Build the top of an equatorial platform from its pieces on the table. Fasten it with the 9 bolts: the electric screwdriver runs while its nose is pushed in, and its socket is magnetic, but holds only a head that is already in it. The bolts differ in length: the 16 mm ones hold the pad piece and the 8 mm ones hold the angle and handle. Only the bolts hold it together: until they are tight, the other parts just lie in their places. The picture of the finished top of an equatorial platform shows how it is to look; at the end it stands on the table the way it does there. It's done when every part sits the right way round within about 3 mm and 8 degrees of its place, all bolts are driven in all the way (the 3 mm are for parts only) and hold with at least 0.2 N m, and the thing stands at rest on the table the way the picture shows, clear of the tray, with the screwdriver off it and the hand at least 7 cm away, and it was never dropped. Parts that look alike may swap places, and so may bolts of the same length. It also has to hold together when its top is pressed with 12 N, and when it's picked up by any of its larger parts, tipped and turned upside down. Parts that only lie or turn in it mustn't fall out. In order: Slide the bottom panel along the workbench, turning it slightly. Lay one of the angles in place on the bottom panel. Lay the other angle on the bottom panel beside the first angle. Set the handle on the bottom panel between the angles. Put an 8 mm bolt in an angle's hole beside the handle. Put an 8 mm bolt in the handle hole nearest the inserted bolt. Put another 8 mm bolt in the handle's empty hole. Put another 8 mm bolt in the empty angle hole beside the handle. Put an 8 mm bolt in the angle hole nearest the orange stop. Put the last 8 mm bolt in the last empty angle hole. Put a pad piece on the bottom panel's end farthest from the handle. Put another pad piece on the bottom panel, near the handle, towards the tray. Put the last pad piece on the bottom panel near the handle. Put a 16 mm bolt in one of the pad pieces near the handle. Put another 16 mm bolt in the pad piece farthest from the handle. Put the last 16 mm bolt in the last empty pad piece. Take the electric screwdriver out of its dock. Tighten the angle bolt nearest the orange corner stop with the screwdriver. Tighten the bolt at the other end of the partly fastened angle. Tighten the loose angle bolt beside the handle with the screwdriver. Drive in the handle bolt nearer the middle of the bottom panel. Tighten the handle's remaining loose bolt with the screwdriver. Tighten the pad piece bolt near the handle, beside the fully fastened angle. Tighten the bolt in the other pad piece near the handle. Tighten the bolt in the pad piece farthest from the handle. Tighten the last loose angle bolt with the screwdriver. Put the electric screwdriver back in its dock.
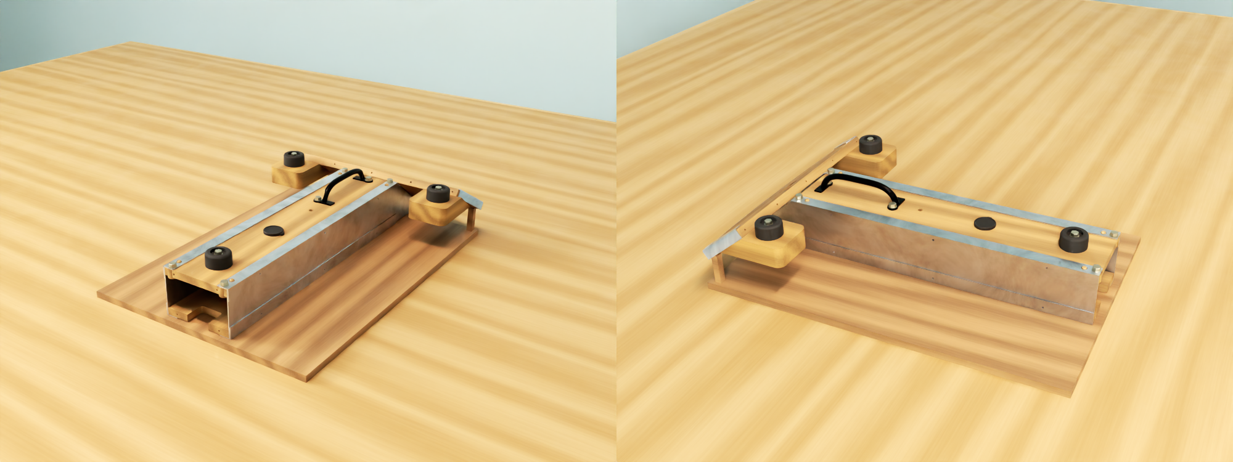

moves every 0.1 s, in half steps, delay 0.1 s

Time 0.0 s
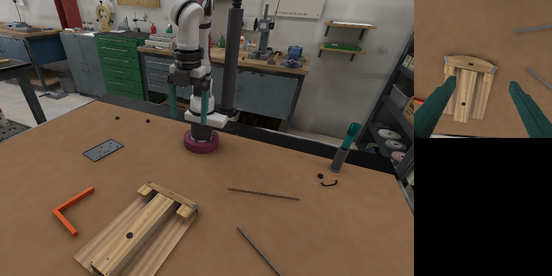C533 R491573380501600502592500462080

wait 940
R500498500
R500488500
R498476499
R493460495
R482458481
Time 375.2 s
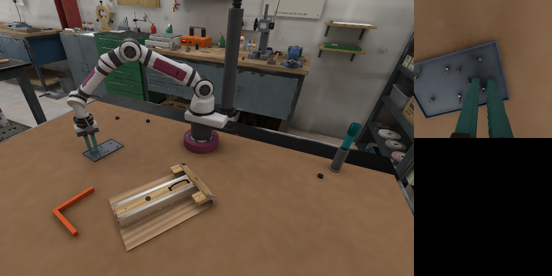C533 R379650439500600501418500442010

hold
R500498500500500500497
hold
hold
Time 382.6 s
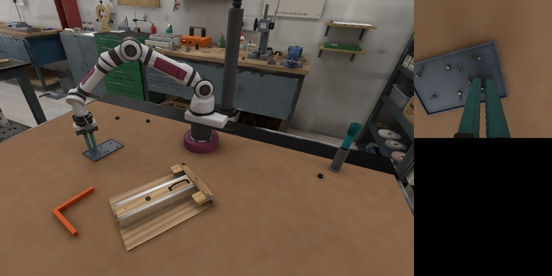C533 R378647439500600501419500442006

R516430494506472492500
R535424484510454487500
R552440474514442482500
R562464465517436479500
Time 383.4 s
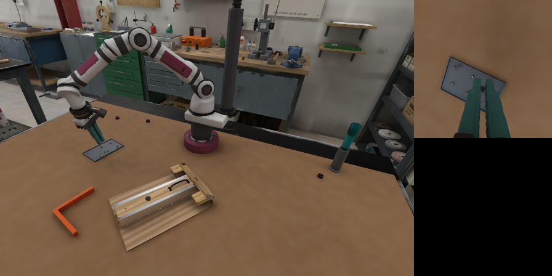C533 R397629429512597523478525406006

R567496463520434478500
R566496467520434478500
R568496468523434477500
R569498466523436477500
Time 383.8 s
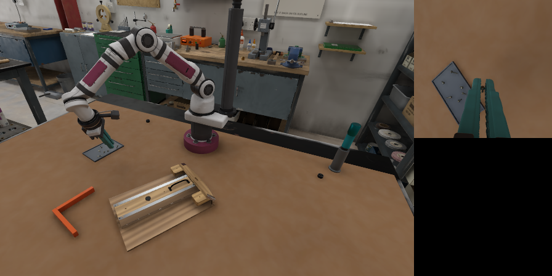C533 R410629422511591540521537409006

R568498461525436478500
R567496459525436478500
R565496454526436480500
R565498454527438481500
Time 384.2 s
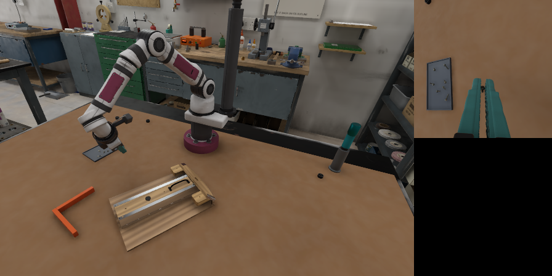C533 R426628414499580560568544441006

R567502450530438480500
R567502448532438481500
R567500448533440483500
R567498448532440485500
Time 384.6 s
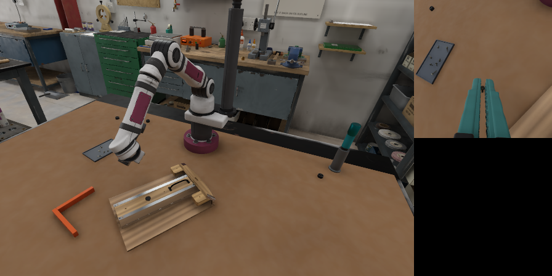C533 R439628405481569570589543482006

R568498451534440486500
R574500453536442487500
R582500459539442490500
R592500463540442493500
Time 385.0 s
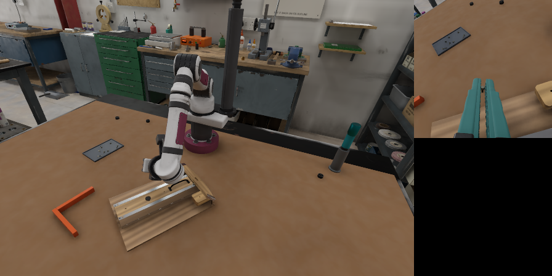C533 R455627395453551572588530536006

R597500469542444494500
R601500475541446495500
R602500480535452499500
R600504483528462501500
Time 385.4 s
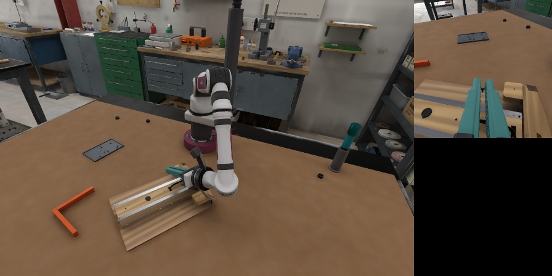C533 R473626390430536561569514571006

R579516488520476500500
R552530494511488500500
R526534500504496500500
R507530503
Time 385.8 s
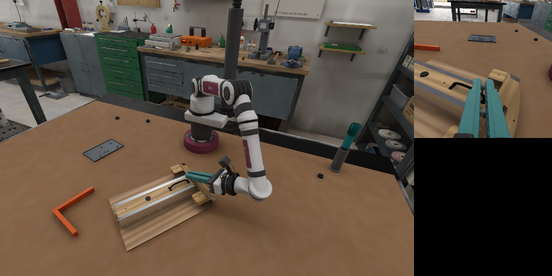C533 R490630388418526550553502585006

R497524503
R494516504
R497510503
R497506501
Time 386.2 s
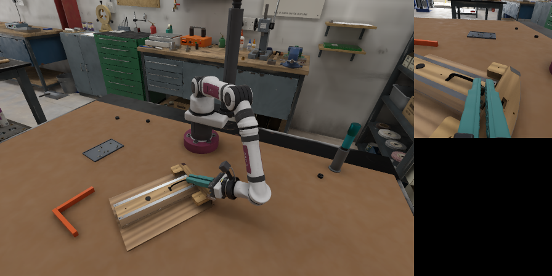C533 R490634389418526551553502585006

hold
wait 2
R500502500
hold
R500500500
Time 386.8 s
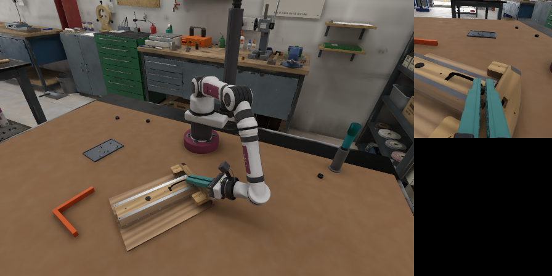C533 R489635389418526551553502585006

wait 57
R498500499
R498502499
R498504499
R500504500
hold
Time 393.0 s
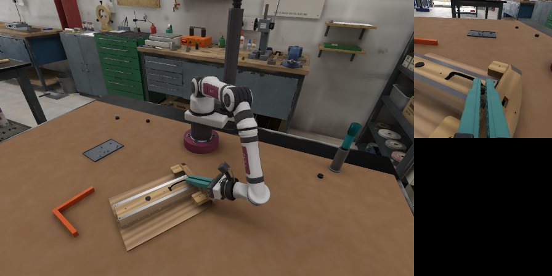C533 R489635388418526551553502585006

hold
hold
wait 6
R500502500
hold
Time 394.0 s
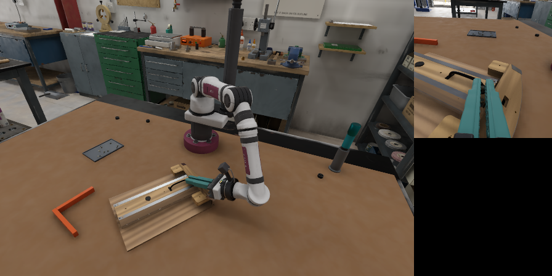C533 R489636388418526551553502585006

R499504502
hold
hold
hold
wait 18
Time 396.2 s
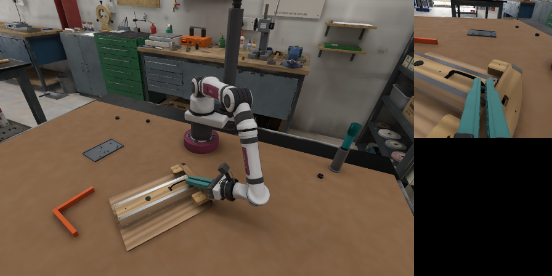C533 R489636389418526550553502585006

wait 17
R500500500500500500504
hold
hold
hold
hold
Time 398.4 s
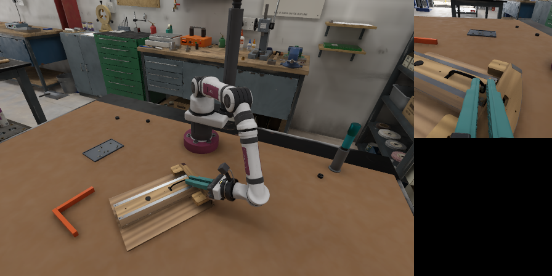C533 R489636389418526550553502585010

hold
R502496501
R505488498
R505474498
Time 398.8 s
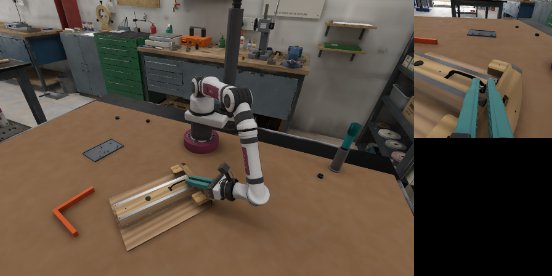C533 R489636389418526550553502585010

R499456497499500497500
R476452501498498495505
R437466506494500489500
R406482513492500484500
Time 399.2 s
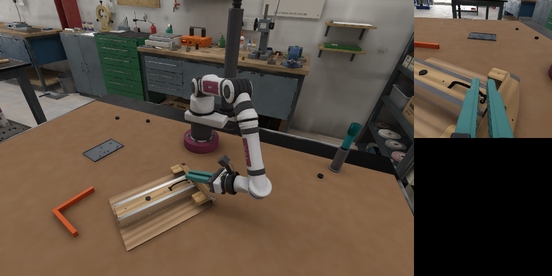C533 R488628388418529550552502585010

R393494516488498478500
R395502519485498474497
R395506523484498471500
R396506530482498471500
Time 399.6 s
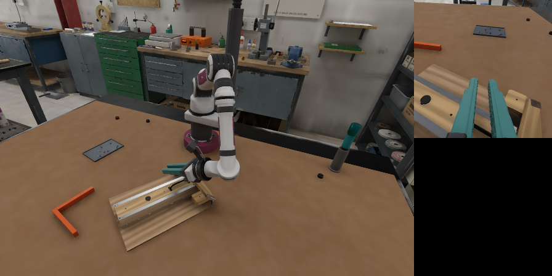C533 R468626391424545546552501585015

R399502540482498471500
R405500551484498471500
R410498560484498471500
R412496565483496473500
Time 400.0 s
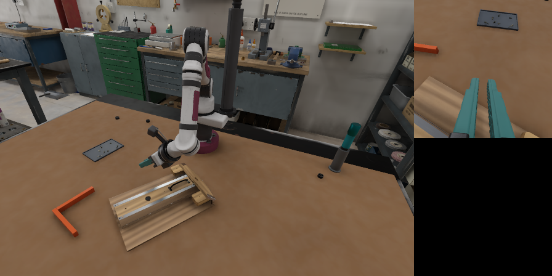C533 R447627399435566539552500586012

R409492566483496473500
R410492564484498471500
R414496561486498472500
R419498559487498475500
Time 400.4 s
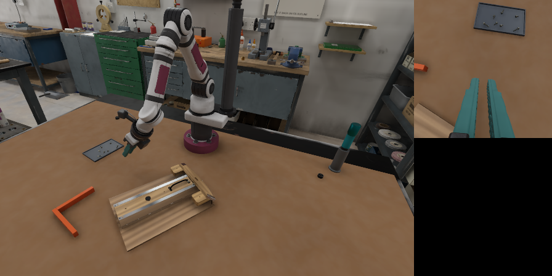C533 R429626412451582529550499587012

R425498555486498477500
R431496551487498479500
R437496547488498482500
R440498544490498483500
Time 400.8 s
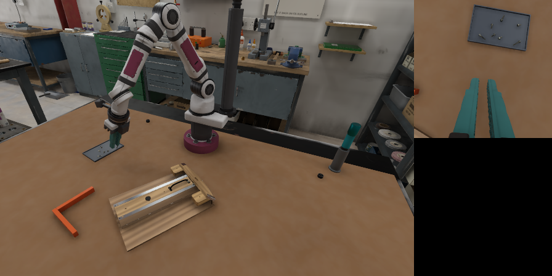C533 R415626422465591521549499587012

R440502544490498483500
R438504545490500483500
R433506550491500481500
R428514552489498480500
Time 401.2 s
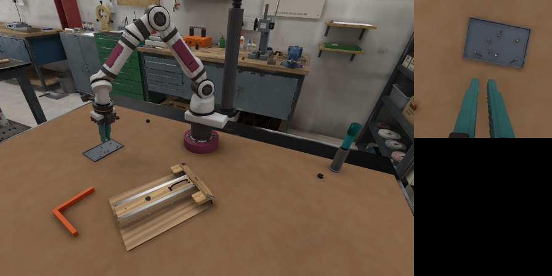C533 R402626433480597512548500588012

R424528553488498478500
R431548545487498479500
R455568529491498485500
R479574515495500491500
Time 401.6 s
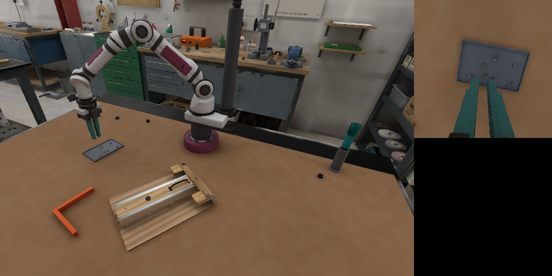C533 R387631443497600503547499588012

R494566504497500497500
R501550498
R501534498
R500520500
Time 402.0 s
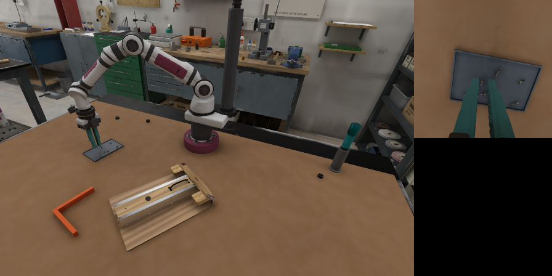C533 R385645444501600500547500588012

hold
R500502500
hold
hold
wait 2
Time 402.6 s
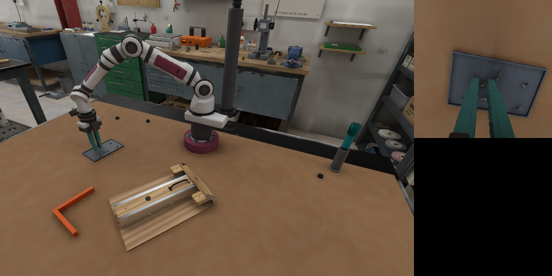C533 R385647444501600500547500588012

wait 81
R500502500
R500504500500502500500
R498506499
R498508499500502500500
R498508499500502500500
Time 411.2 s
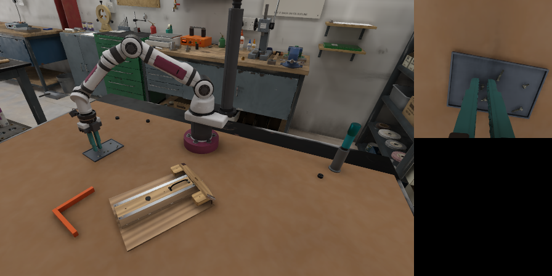C533 R385648444501600500548500588012

R501508498
R501506498
hold
hold
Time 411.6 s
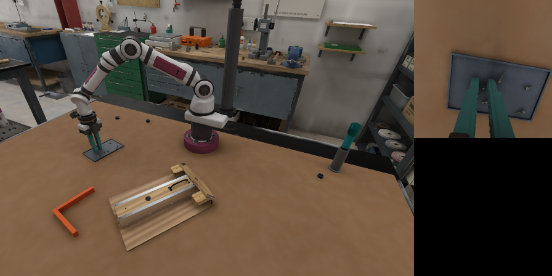C533 R385650444501600500548500587012

R500500500500500500495
hold
R500500500500500500496
R500500500500500500497
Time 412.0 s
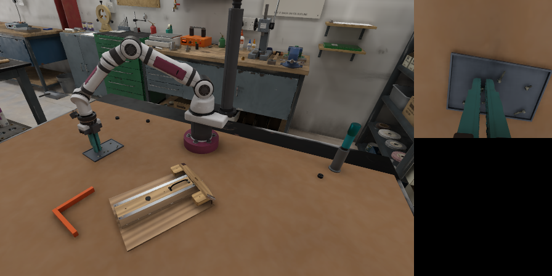C533 R385650444501600500548500587006

hold
hold
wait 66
R500498500
R500490500
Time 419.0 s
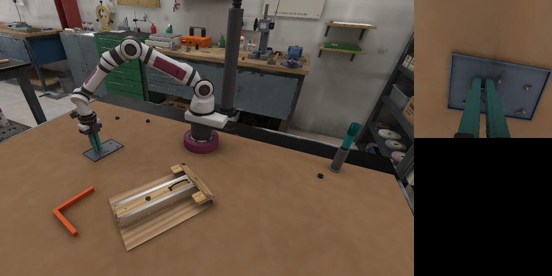C533 R385650444501600500548500587006

R500480500
R500462500499506497500
R504444500497514492500
R516432494494530482500
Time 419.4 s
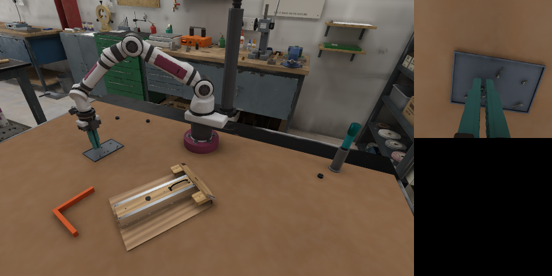C533 R385645444501600499550500587006

R531432483495546472500
R545450469495558465500
R558470459497560462500
R564484451499562461500
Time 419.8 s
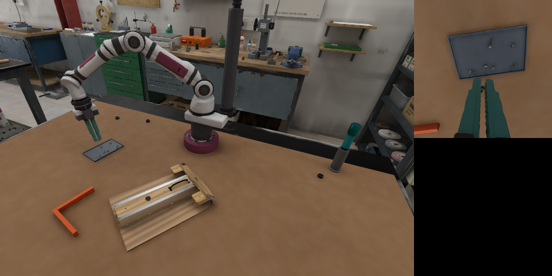C533 R390632440516599494572493569006

R564488446502562460500
R564494445504560458500
R567496444508558456500
R564498445510558454500
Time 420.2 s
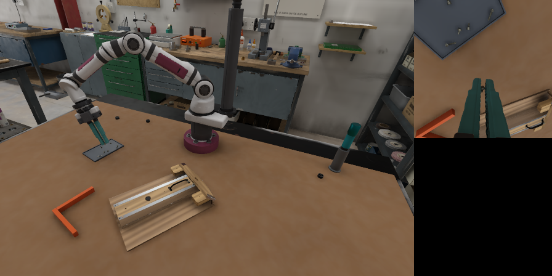C533 R405628427539590482590466527006

R562498446512558455500
R564498446517556455500
R566498447517554453500
R567498450520552452500
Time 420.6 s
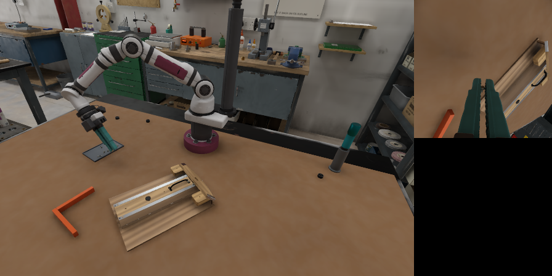C533 R417627415556578472578439487006

R568496452522552453500
R568494452523550451500
R564492451525548450500
R564492451526546448500
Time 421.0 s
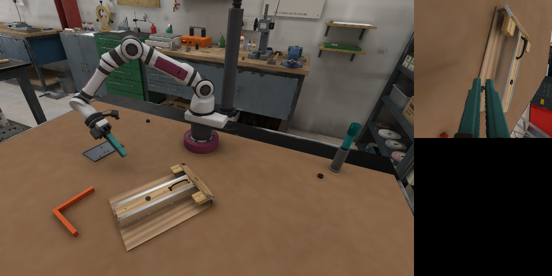C533 R430626405568562461544423453006

R563494453528544449500
R565494454529542447500
R569492455531542448500
R567494459531540448500
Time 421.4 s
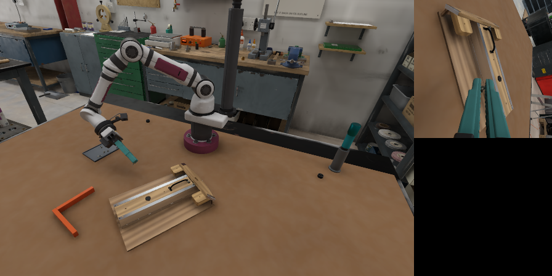C533 R443625395574546450498428430006

R566496462531538446500
R566500462532538444500
R566500461532536444500
R569502460531534446500
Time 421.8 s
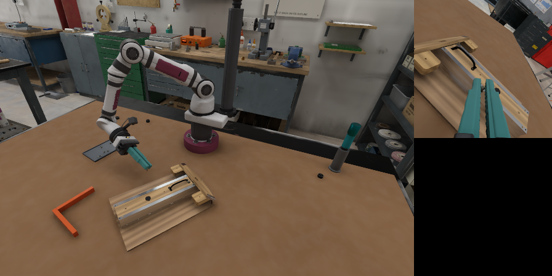C533 R456625387573531439455455423006

R570506462531530448500
R563518470524524458500
R551528478516516472500
R534532486508508486500
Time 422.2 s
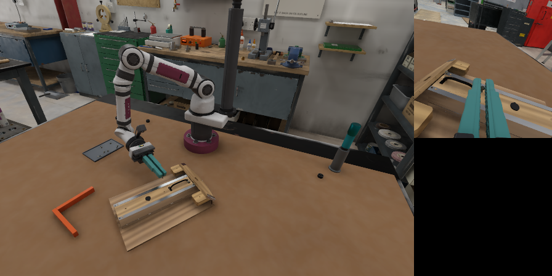C533 R469628380569520430431488429006

R518530493
R508524497
R503516497502500501500
R503512497
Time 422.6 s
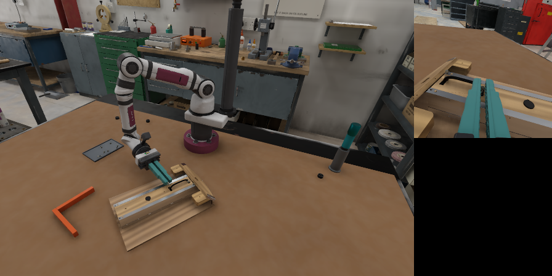C533 R472633379568519429429492430006

R502508496
hold
R501502498
hold
R500500500
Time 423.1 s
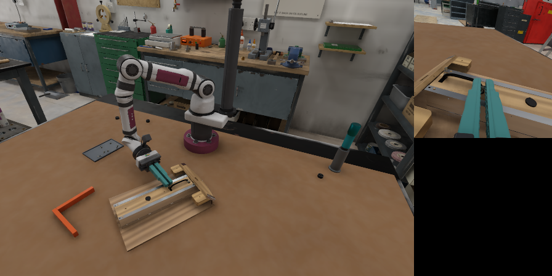C533 R472635378568519429429492430006

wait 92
R503500499
R503502499
R501504498
R498504499
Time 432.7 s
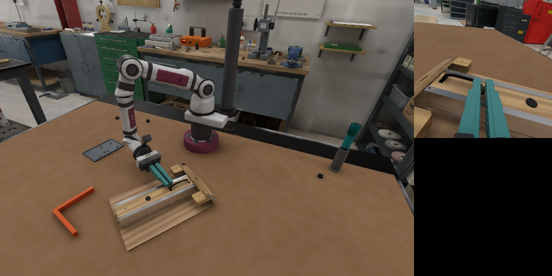C533 R473635378568520429429492430006

hold
hold
hold
hold
